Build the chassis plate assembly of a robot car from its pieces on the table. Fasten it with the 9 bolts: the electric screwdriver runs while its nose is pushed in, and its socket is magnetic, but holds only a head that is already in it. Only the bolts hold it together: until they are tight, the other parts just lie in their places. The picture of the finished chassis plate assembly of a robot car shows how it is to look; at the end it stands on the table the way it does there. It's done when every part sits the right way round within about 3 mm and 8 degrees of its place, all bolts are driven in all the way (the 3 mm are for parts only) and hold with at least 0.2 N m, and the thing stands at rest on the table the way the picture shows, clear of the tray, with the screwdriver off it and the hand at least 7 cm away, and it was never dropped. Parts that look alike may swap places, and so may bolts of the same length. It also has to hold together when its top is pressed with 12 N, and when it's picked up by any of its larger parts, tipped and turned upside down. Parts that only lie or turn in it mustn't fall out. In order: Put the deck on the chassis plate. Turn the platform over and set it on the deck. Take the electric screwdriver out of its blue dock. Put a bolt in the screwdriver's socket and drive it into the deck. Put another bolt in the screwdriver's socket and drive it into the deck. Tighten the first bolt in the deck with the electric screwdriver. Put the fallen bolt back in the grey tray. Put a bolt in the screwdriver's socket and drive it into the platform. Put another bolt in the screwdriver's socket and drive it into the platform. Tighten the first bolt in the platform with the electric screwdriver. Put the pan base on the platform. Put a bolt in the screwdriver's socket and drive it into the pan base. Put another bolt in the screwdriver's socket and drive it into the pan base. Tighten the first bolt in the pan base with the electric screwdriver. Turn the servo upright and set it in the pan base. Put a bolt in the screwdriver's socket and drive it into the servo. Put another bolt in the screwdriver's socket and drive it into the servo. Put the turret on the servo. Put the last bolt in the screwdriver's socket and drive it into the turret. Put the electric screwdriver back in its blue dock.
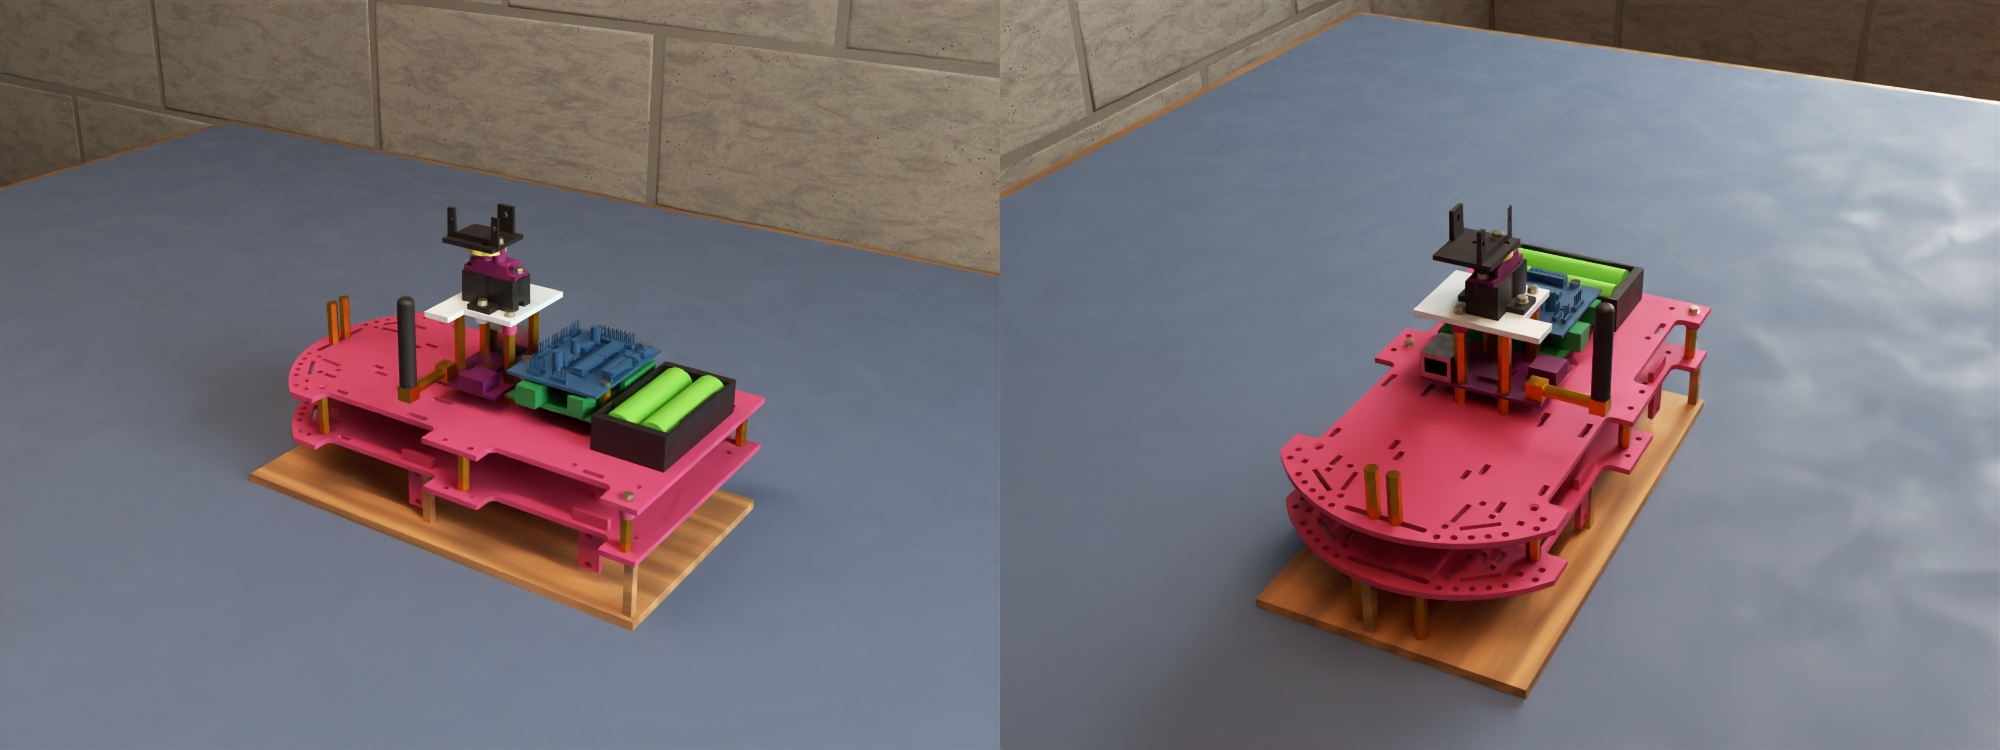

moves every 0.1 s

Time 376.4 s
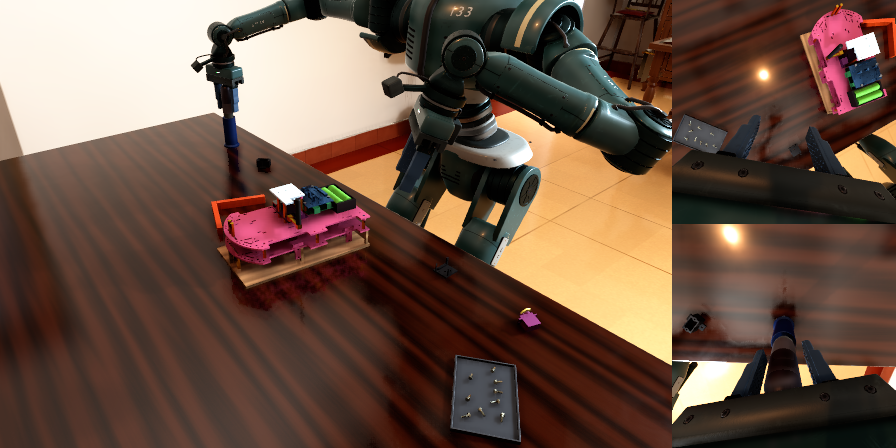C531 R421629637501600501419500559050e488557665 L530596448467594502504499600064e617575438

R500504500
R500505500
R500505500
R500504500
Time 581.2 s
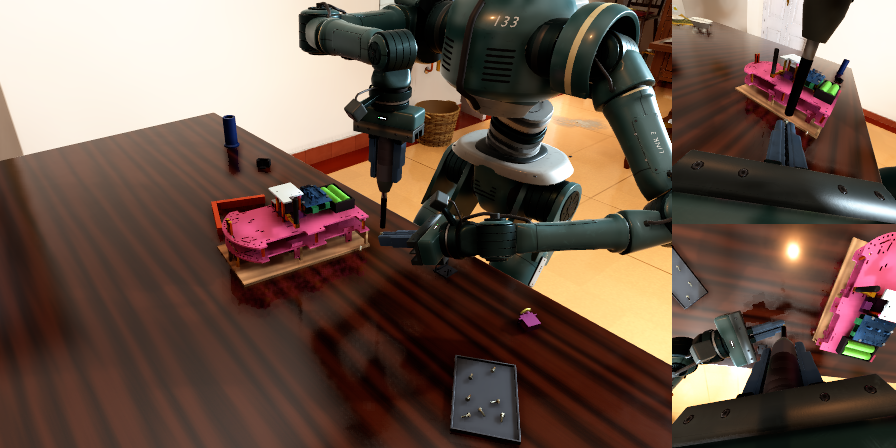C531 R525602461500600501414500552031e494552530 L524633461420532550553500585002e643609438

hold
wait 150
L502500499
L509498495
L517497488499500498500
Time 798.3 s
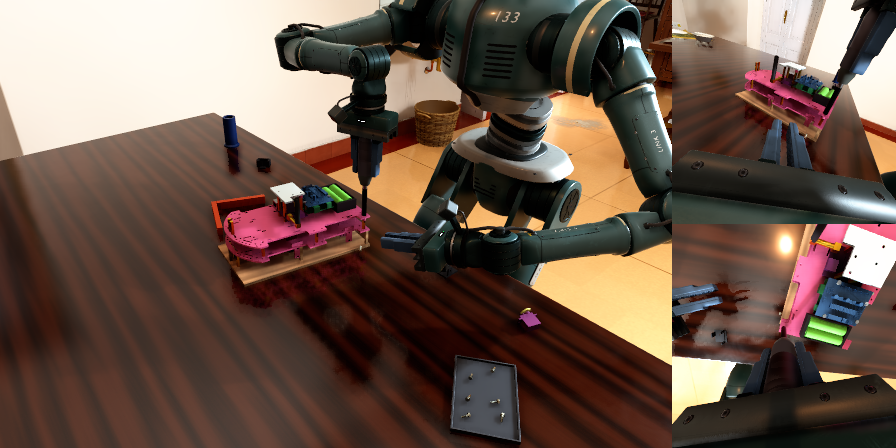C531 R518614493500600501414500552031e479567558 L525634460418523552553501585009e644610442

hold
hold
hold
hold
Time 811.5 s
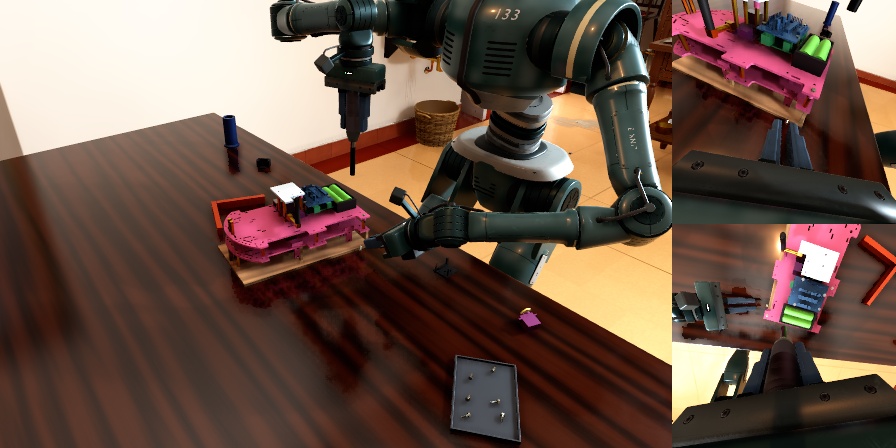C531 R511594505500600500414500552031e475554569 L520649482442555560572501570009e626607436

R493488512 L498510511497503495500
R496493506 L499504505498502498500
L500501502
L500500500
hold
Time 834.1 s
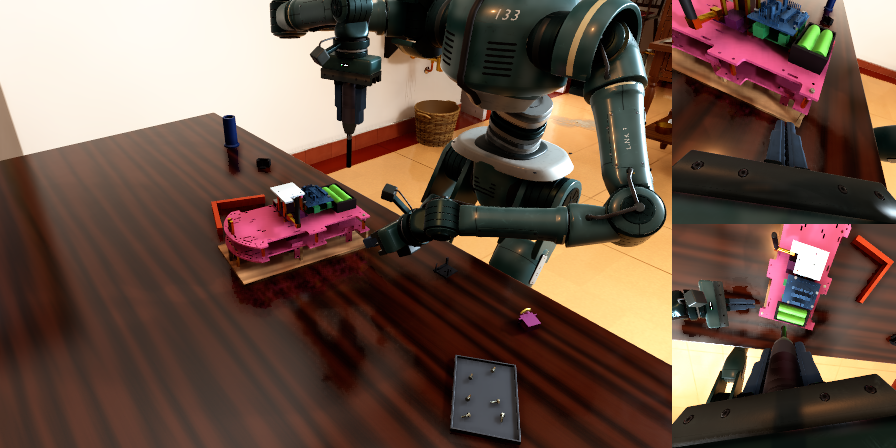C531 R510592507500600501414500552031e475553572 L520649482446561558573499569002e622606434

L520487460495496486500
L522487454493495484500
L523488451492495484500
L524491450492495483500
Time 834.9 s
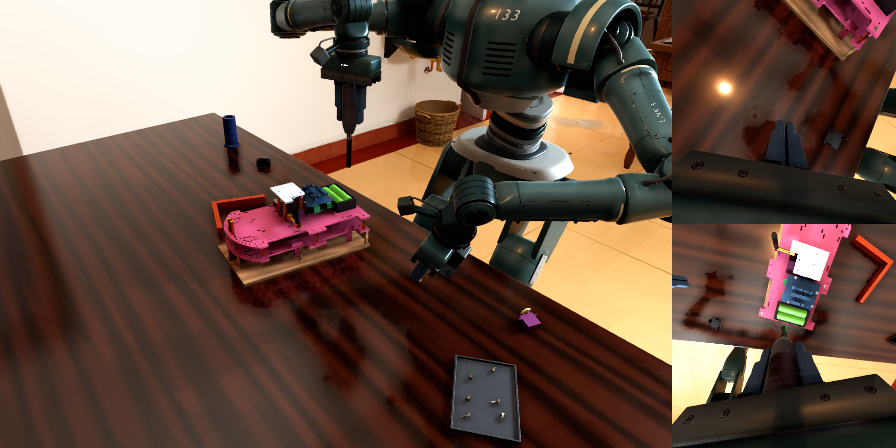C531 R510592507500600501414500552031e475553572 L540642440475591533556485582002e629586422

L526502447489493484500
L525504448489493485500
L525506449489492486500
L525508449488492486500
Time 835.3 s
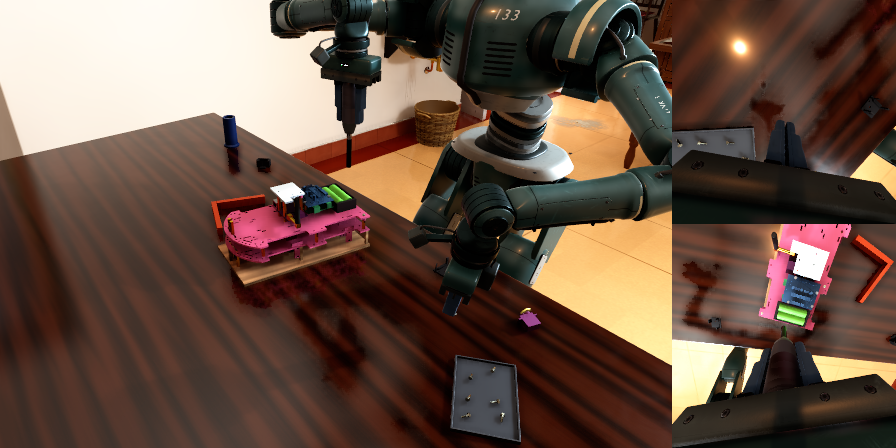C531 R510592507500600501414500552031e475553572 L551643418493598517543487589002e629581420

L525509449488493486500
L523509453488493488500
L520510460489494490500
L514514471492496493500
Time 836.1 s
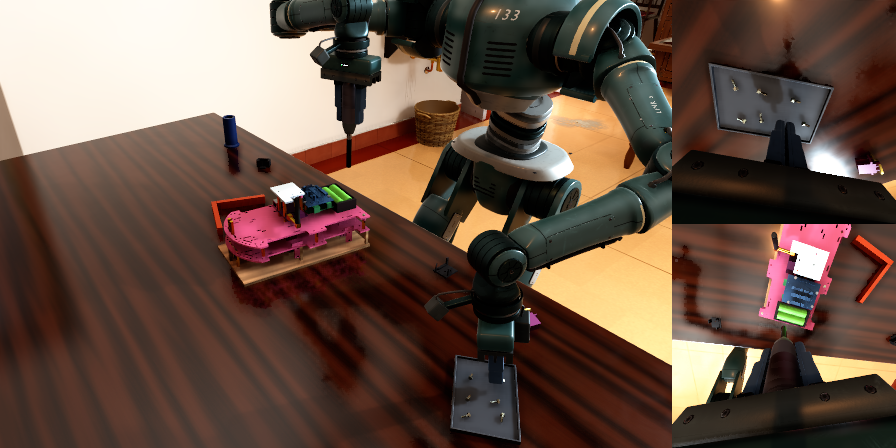C531 R510592507500600501414500552031e475553572 L563654393515599497529499596002e624582420

hold
hold
hold
L500500500
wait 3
L500501500
L500502501
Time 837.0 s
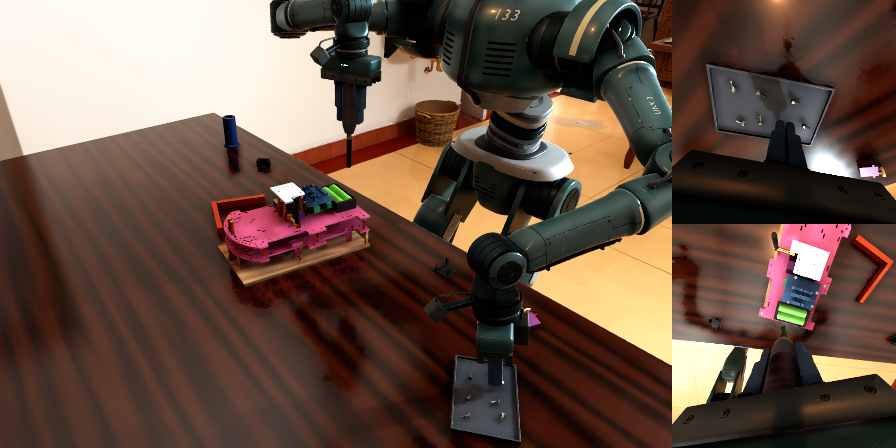C531 R510592507500600501414500552031e475553572 L563654393515599497529499596002e624582420

L500503501
hold
L500502500
L500502500
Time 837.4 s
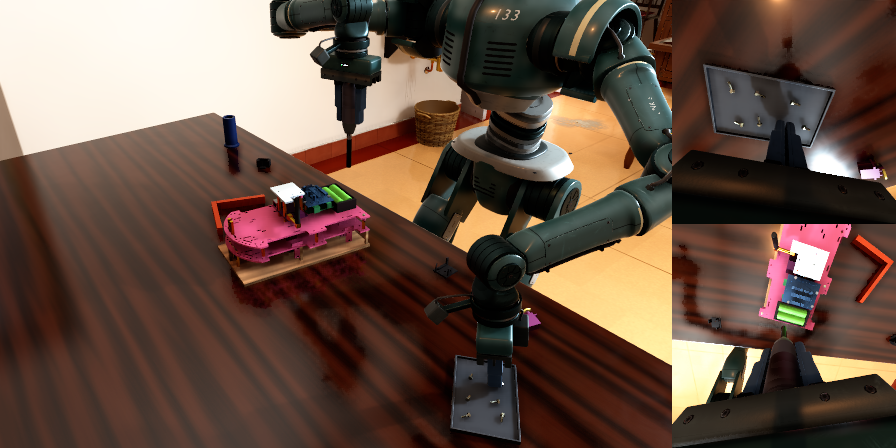C531 R510592507500600501414500552031e475553572 L563655393515599497529499596002e624582420

L500502500
hold
hold
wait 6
L500500500500500500514
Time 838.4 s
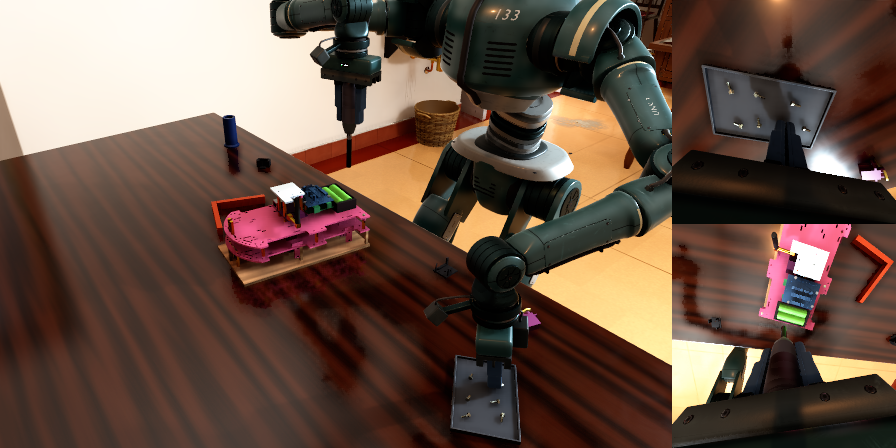C531 R510592507500600501414500552031e475553572 L563656393515599497529499596002e624583420

L500500500500500500508
hold
hold
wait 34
R501500496 L500497500
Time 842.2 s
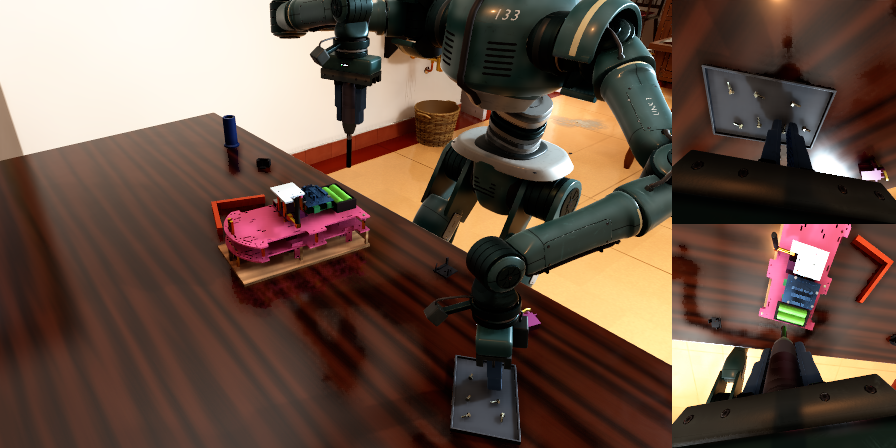C531 R510592507500600501414500552031e475553572 L563656393515599497529499596009e624583420

R504501487 L500490500500499500500
R508504476 L498486499499494501500
R513506464 L496487498498485502500
R515508456 L494489497498476503500
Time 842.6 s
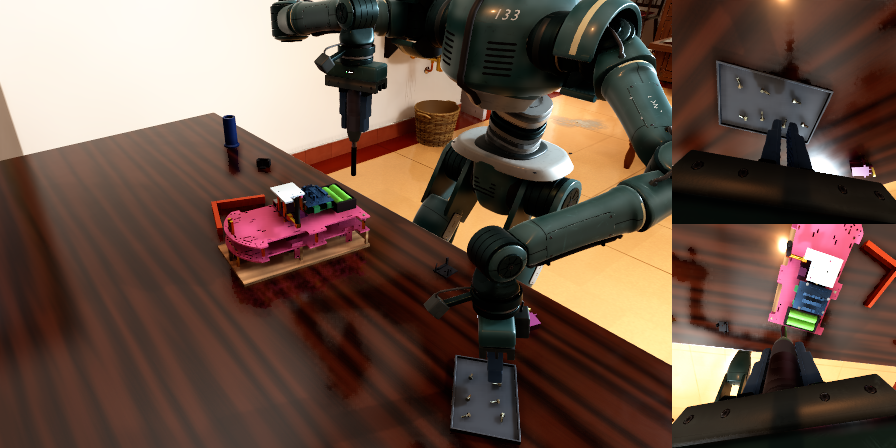C531 R513593497501600501414500552031e477553562 L562651393514599497519501598009e624581419

R516509451 L492492496498470504500
R516509451 L491495496498467505500
R517508451 L491497496498466505500
R515507455 L491499496499465504500
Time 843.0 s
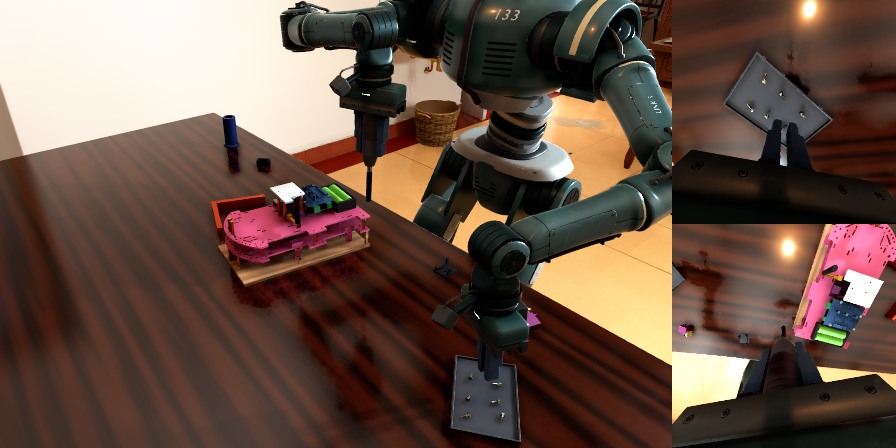C531 R520598476501600502414500552031e485554542 L559648391508600499471503596009e623582420

R513506461 L491500495499465504500
R509505470 L491500495499466504500
R507503479 L491499496500468504500
R504501487 L492500497500473503500
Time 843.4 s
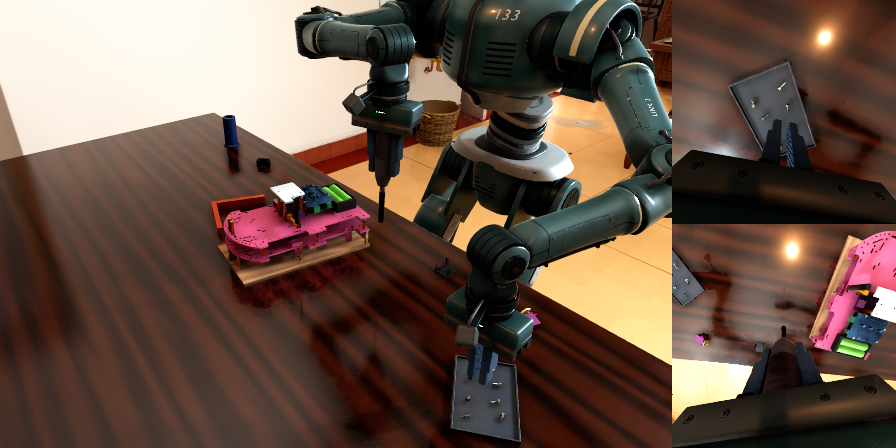C531 R525600463500600501414500552031e493554531 L555648389502600501428501570009e621583420

L495500497500480502500
L497500498500488501500
hold
L500500500500499500500
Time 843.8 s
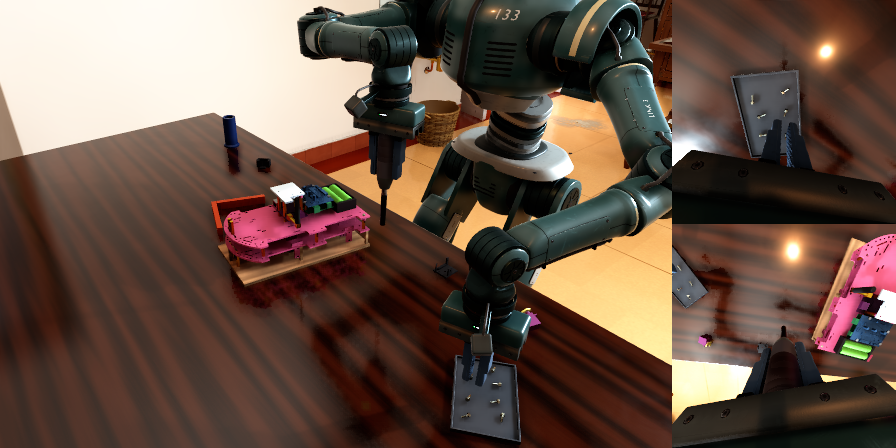C531 R525600461500600501414500552031e494554530 L553648388500600501416499554009e620584420

hold
hold
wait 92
L500503501
L500511501
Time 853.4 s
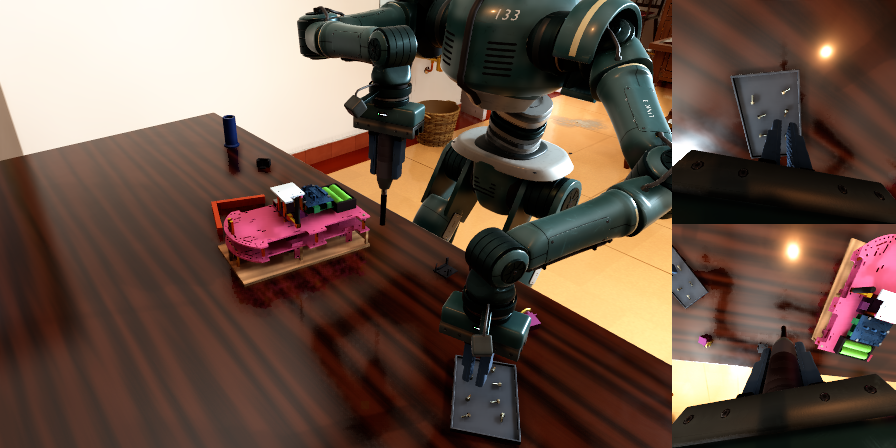C531 R525600461500600501414500552031e494554530 L553649388500600501416499554009e620584421

L500517501
L500518501
L500515501
L500510501
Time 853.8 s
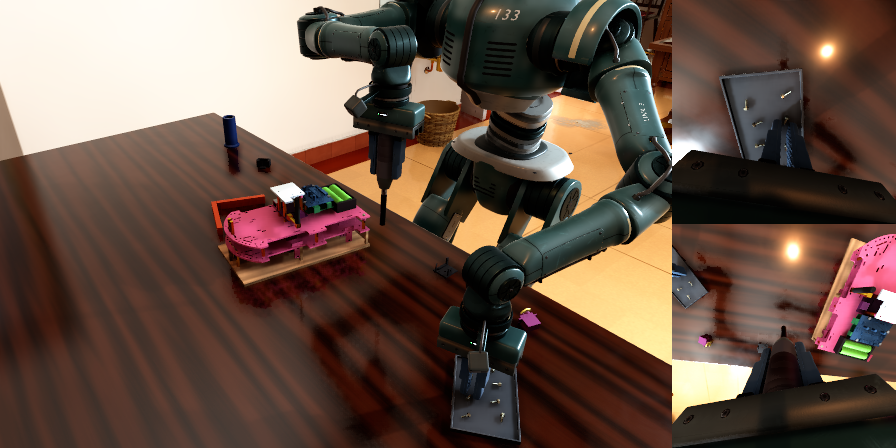C531 R525600461500600501414500552031e494554530 L553656389500600501416500554009e618587422

L500505501
hold
L500501500500500500491
hold
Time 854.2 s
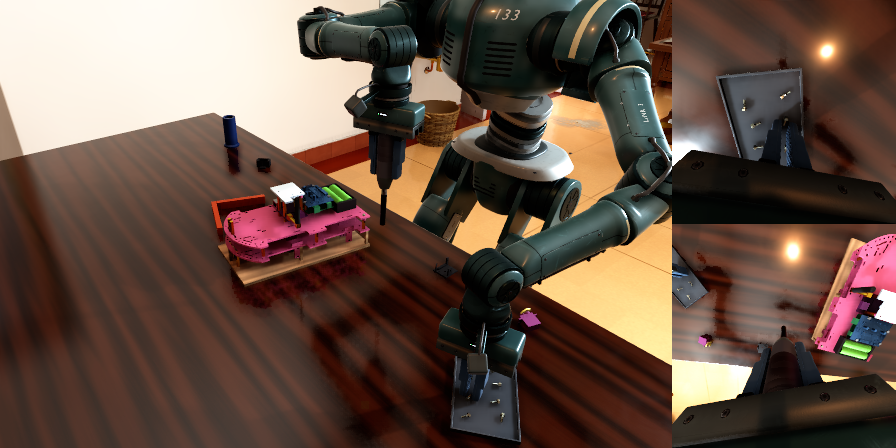C531 R525600462500600501414500552031e494554530 L553657389500600501416499554004e618587422

hold
hold
hold
hold
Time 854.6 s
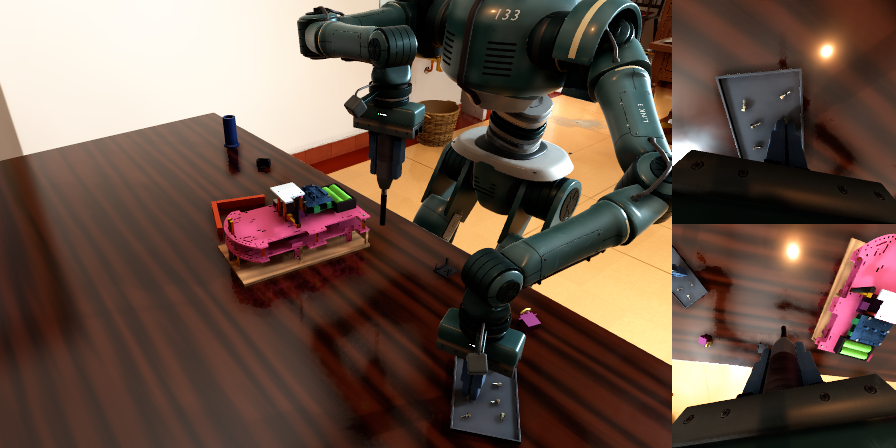C531 R525600462500600501414500552031e494554530 L553657389500600501416499554002e618587422

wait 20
L501499500
L500491500
L499481501500501501500
L495473510503507505500
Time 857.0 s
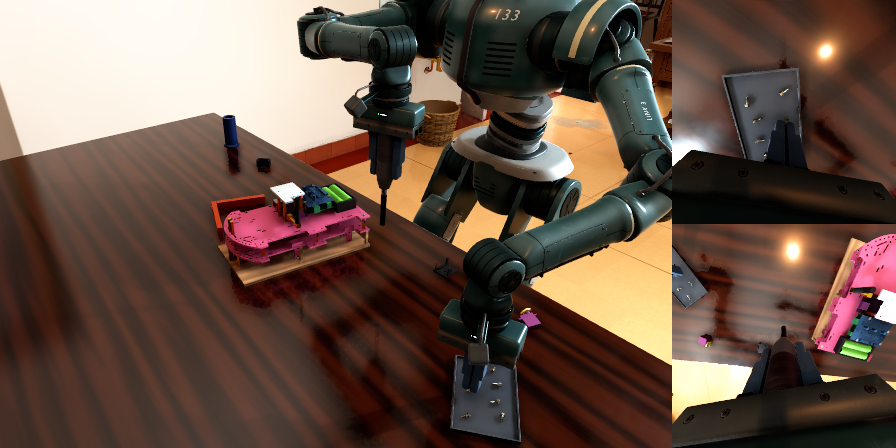C531 R525600461500600501414500552031e494554530 L553652389499600502417498555002e619586421

L492472521506514511500
L488480532507520517500
L486491540508524521500
L485496543507526524500
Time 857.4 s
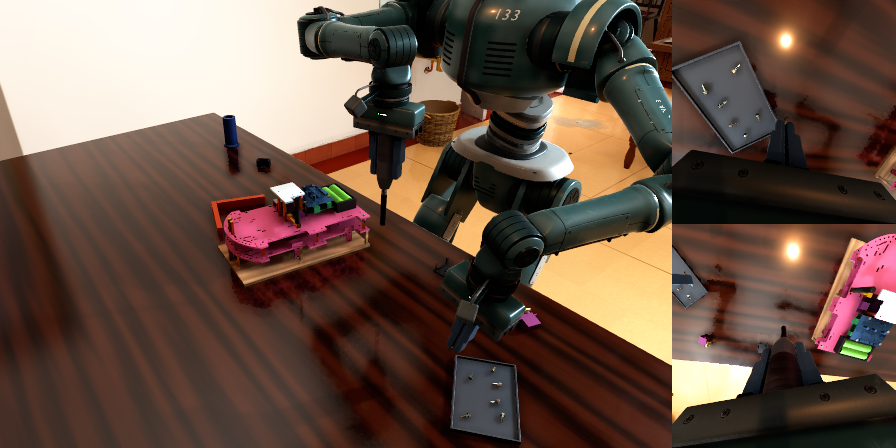C531 R525600461500600501414500552031e494554530 L547645404476596516442473576002e630584421

L485495543505526526500
L485494543502525527500
L484494543501524528500
L485494542499523529500
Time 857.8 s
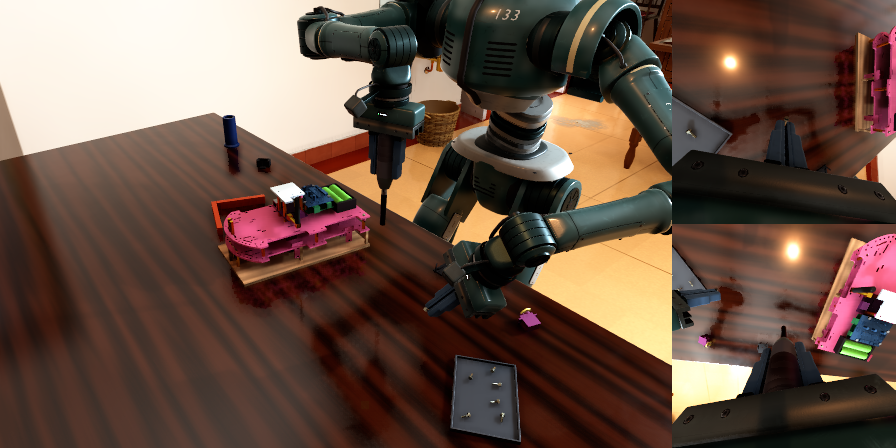C531 R525600461500600501414500552031e494554530 L541642422449580532488456589002e640587424

L485494542498521530500
L486493541496519531500
L487493541494517532500
L487493542493515532500
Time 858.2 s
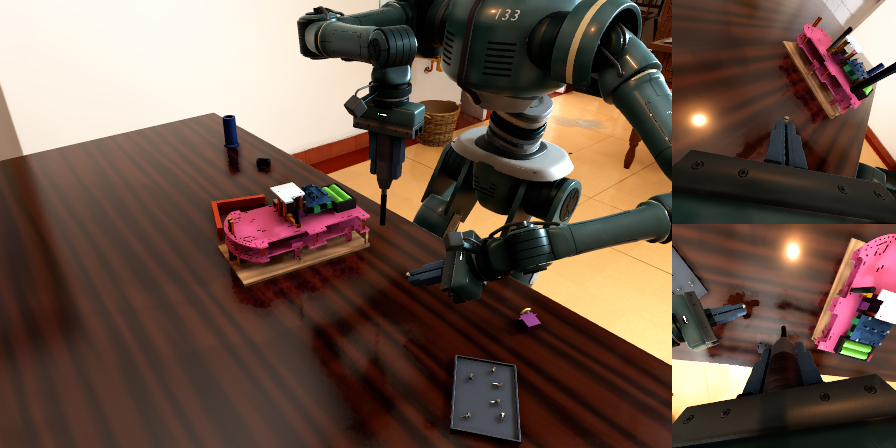C531 R525600461500600501414500552031e494554530 L535640440428554545531467589002e646594430

L488492541492514532500
L488492538492511531500
L489492532492507527500
L487493526494504519500
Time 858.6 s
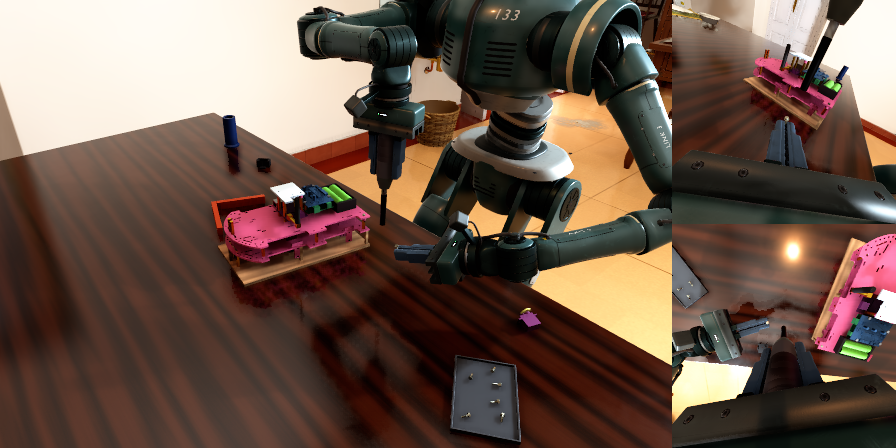C531 R525600461500600501414500552031e494554530 L530636455418527551551495586002e648608442

L484493520497503511500
L484495514499502505500
L487496509
L493497505499500500500
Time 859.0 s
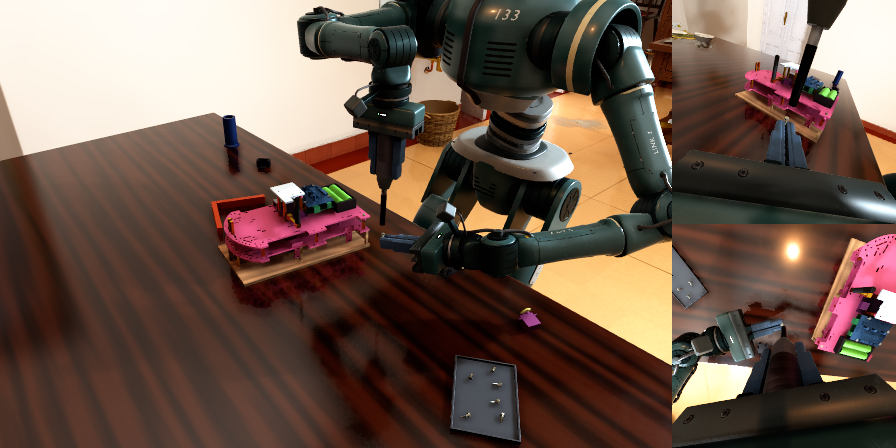C531 R525600461500600501414500552031e494554530 L524634461417522552553500585002e643612445

hold
hold
hold
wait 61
R500502500
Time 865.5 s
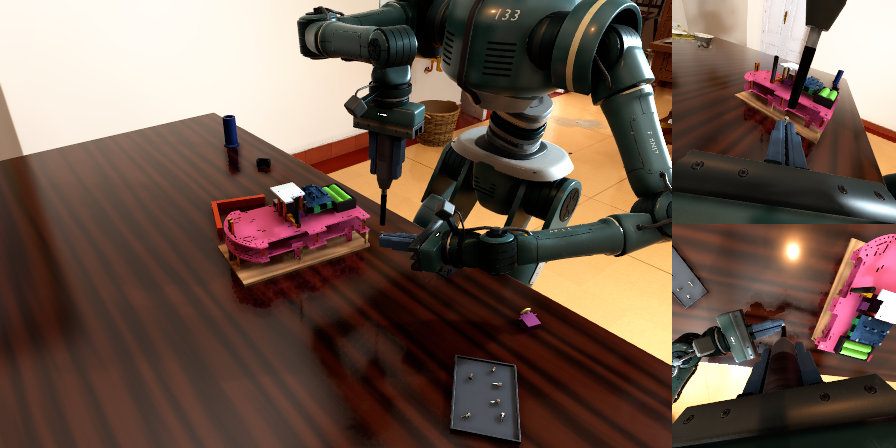C531 R525600461500600501414500552031e494554530 L524634461417522552553501585002e643612445

R500507499
R500510498
R500511499
R500509500
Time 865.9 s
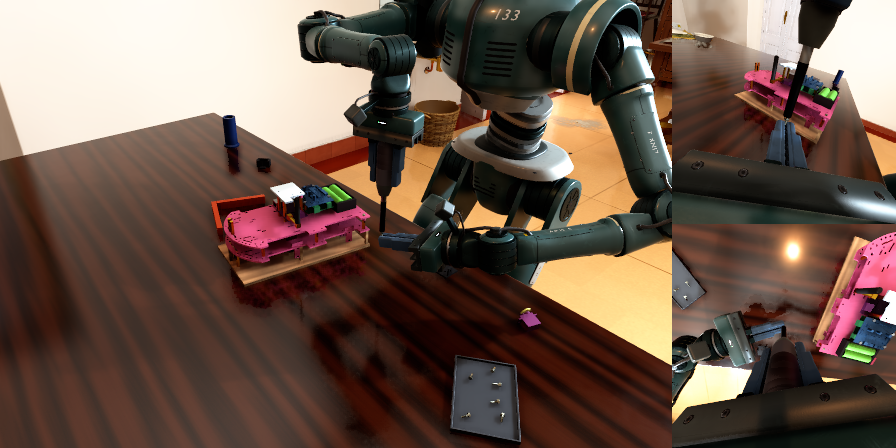C531 R525604461500600501414500552031e494556530 L524634461417522552553501585002e643612445

R500507500
R500505500
hold
R500503500
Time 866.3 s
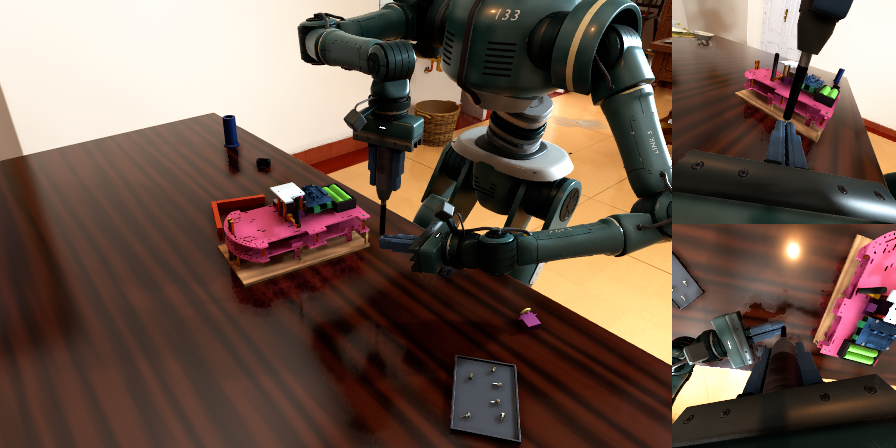C531 R525606461501600501414500552031e494557530 L524635461418523552553501585001e643612445

R500504500
hold
R500504500
hold
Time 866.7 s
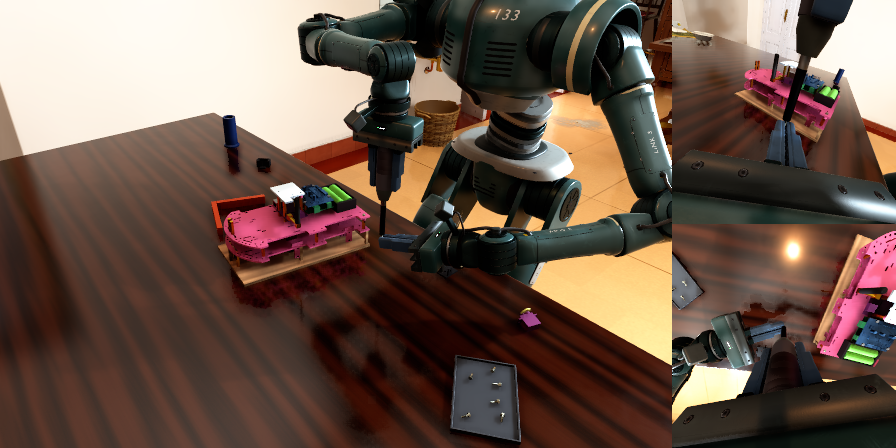C531 R525606461501600501414500552031e494557530 L524635461418523552553501585001e643612445

R500504500
R501504500
R501504500
R501504500
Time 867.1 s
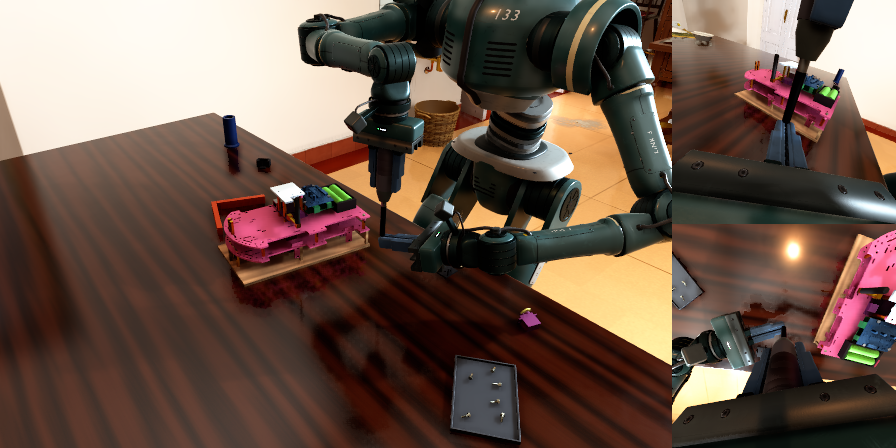C531 R525606461500600501414500552031e494557530 L524634461418523552553501584001e643612445

R501504500
hold
hold
hold
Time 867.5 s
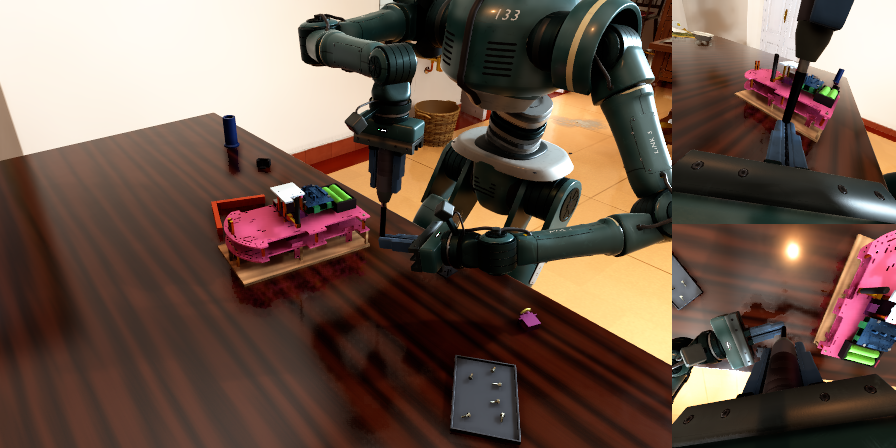C531 R525607461500600501414500552031e494557530 L524635461418523552553501585002e643612445

hold
hold
Re499496501
hold
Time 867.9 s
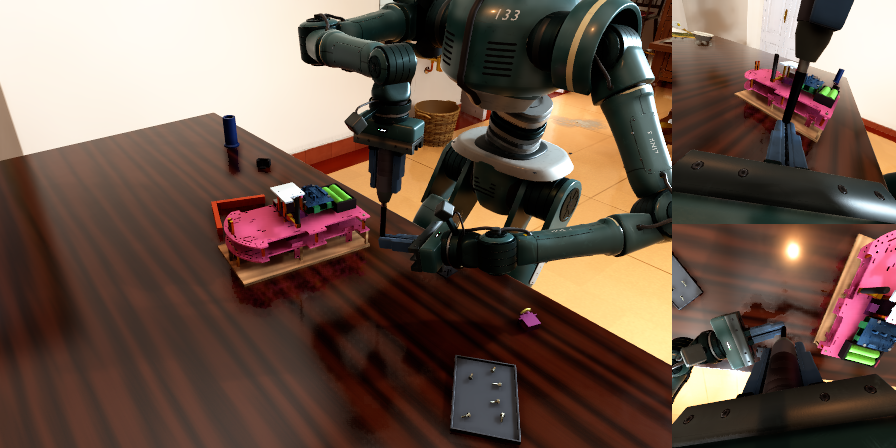C531 R525607461500600501414500552031e494556530 L524635461418523552553501585002e643612445

hold
hold
R500502500
R500499500
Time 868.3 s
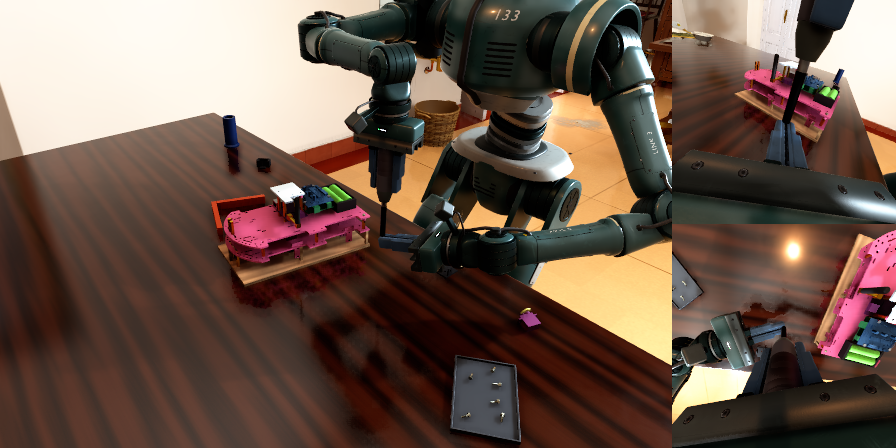C531 R525607461500600501414500552031e494556530 L524634461418523552553501585002e643612445

R500499500
hold
hold
hold
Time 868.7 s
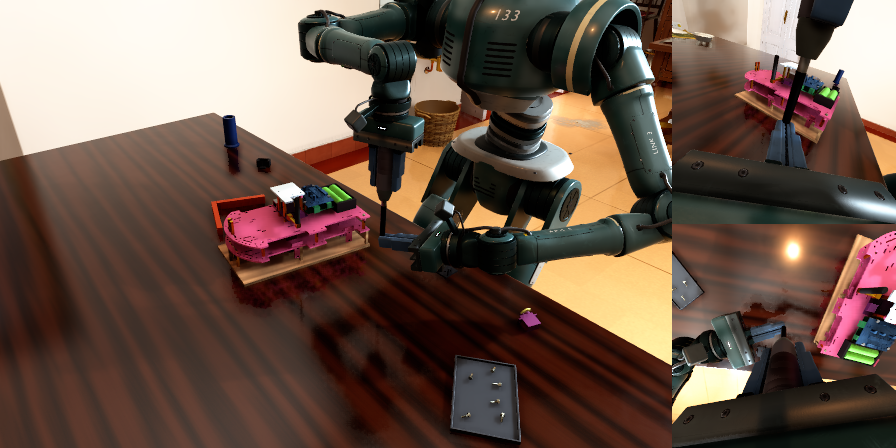C531 R525606461500600501414500552031e494555530 L524634461418523552553501585001e643612445

hold
hold
hold
hold
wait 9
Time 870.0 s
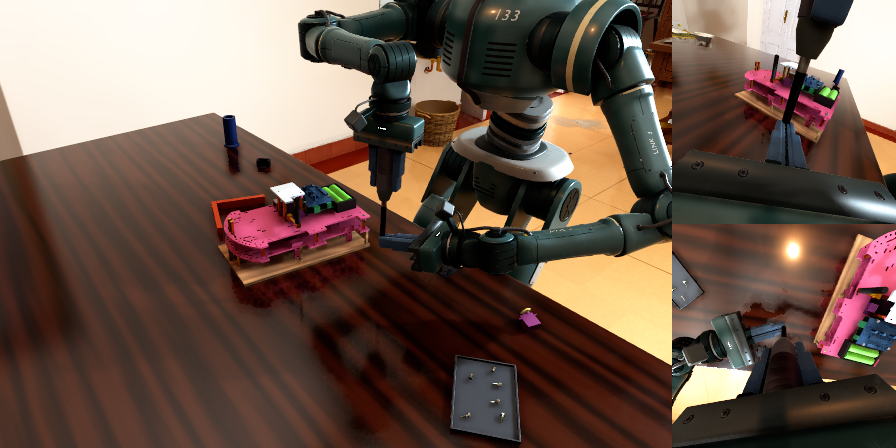C531 R525606461501600501414500552031e494555530 L524634461418523552553501585001e643612445

hold
hold
hold
hold
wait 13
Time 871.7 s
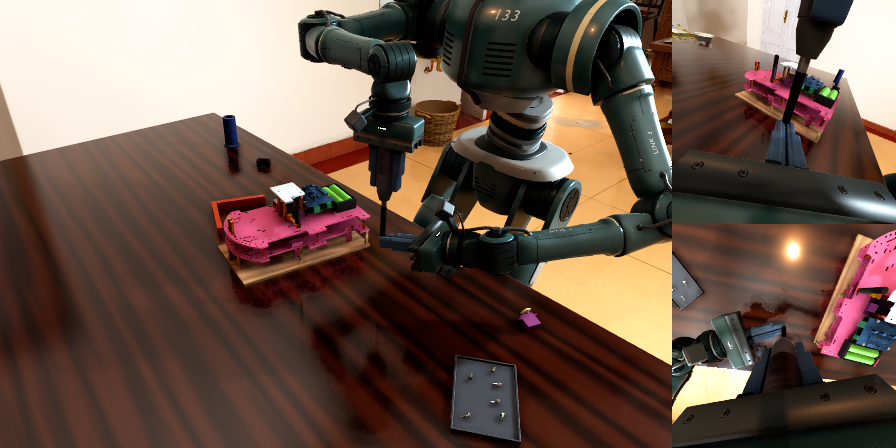C531 R525606461500600501414500552031e494555530 L524634461418523552553501585001e643612445

hold
hold
hold
hold
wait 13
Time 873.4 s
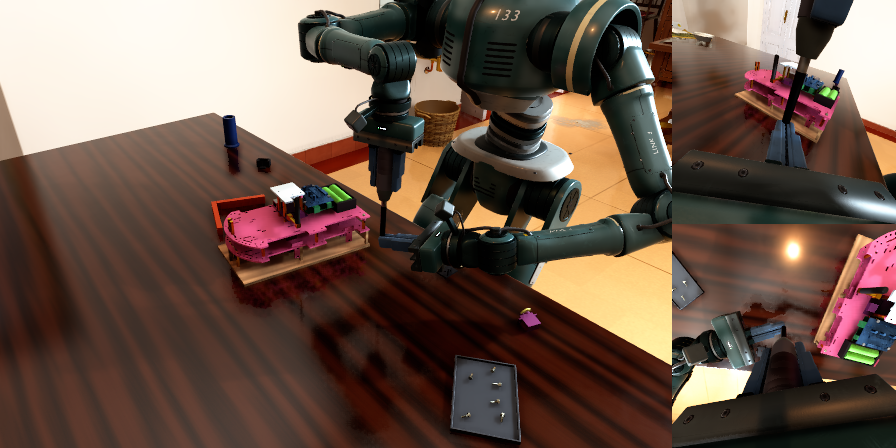C531 R525606461500600501414500552031e494555530 L524634461418523552553501585001e643612445

hold
hold
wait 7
L500499500500500500514
R501500500 L500499500500500500509
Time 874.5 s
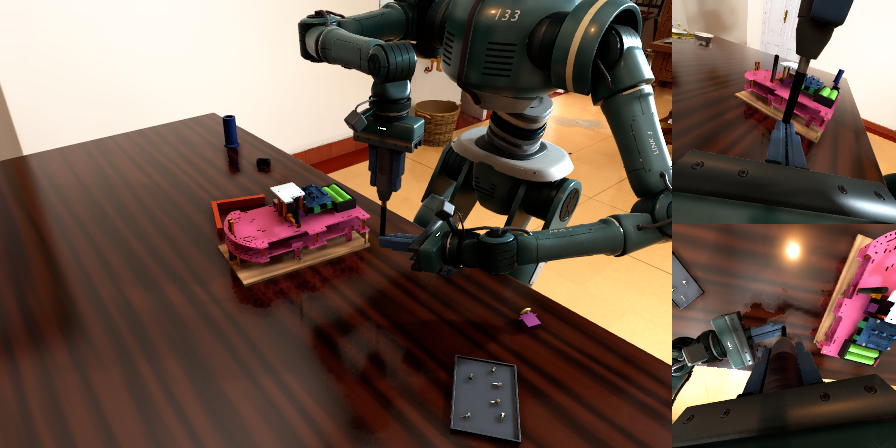C531 R525606461500600501414500552031e494555530 L524634461418523552553501585001e643612445

R501499500
hold
R500498500
R500494500
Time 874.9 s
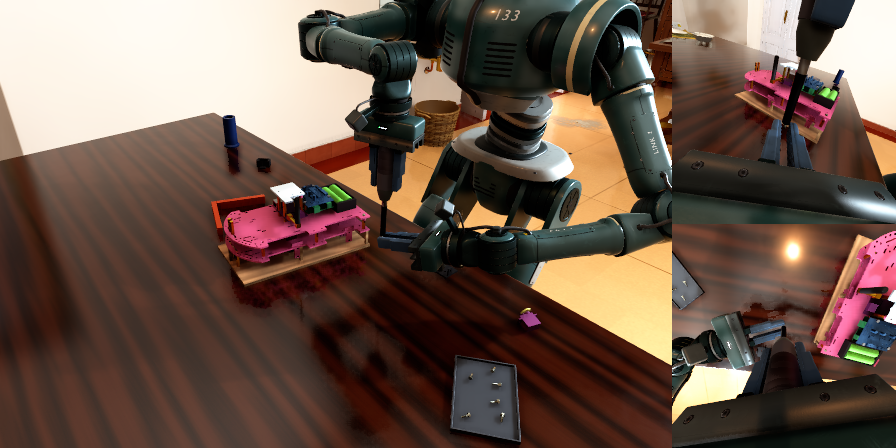C531 R525606461500600501414500552031e494555530 L524634461418523552553501585010e643612444

R500489501 L501501500
R496480503 L508499496
R490471506 L516497489499500500500
R481465512 L520500477490502498500
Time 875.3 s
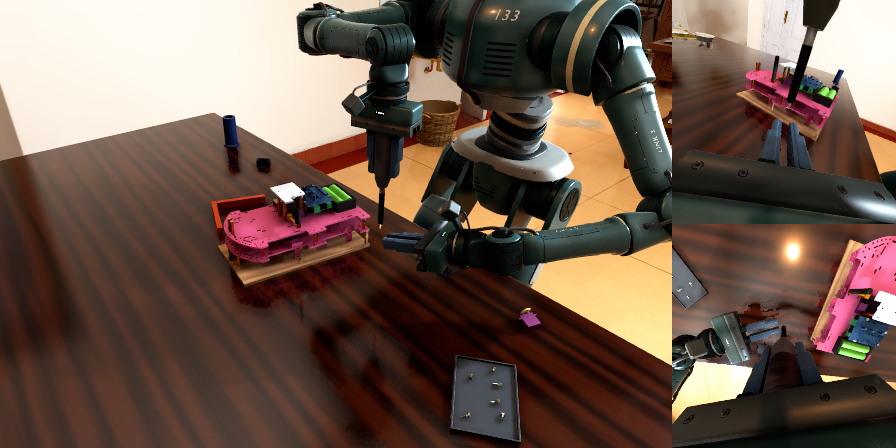C531 R523598462500600501414500552031e493551531 L527633459417523552553501585010e646611444

R472464518 L521504464480505496500
R464468522 L520508456473508494500
R461474524 L519511452469510493500
R459482525e484484532 L518512451468512492500
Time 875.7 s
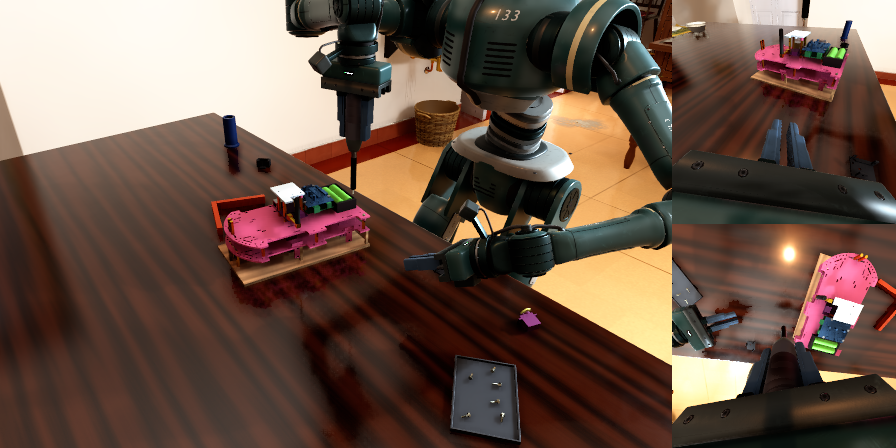C531 R509584471500600501414500552031e486545542 L536636441425548547563526573010e648600435

R457489526 L518512450469514490500
R456496526 L518511450470517489500
R455503527 L519511449471519489500
R456509526 L520511449472520488500
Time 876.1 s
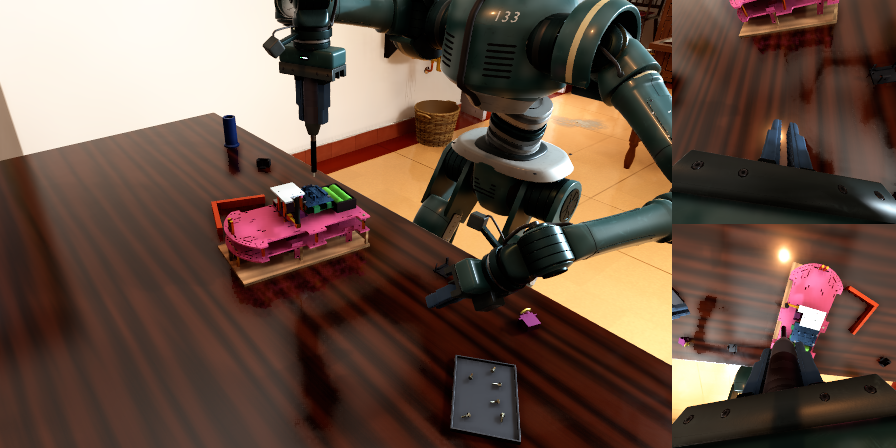C531 R490583482501600501414500552031e479543556 L544641419445576535582542539010e644592427

R458512525 L520510449474521487500
R465513521 L520509448476523486500
R474514517 L520509449478524485500
R485514510e497503511 L520508451480524485500
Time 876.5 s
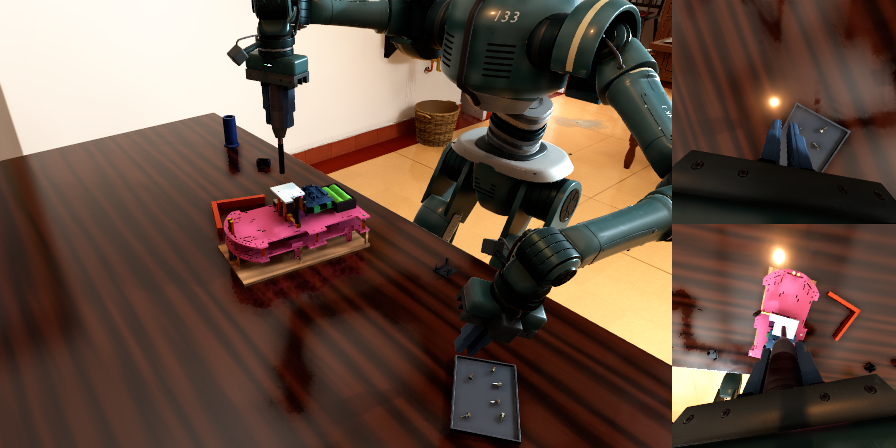C531 R475588492501600501414500552031e476547566 L553645397472594518595530495010e634588423

R494513504 L519507454483523485500
R500507500 L516507461487520486500
L513506468490516488500
L509504477493512491500
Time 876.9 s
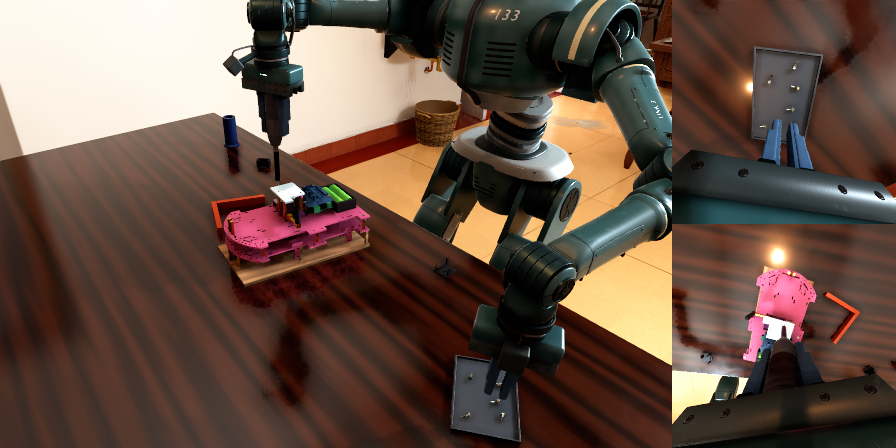C531 R473592492500600501414500552031e476548567 L560647379495600503593506463010e624584420

L505502486495508494500
R500499500 L502501494497504497500
L501501498
hold
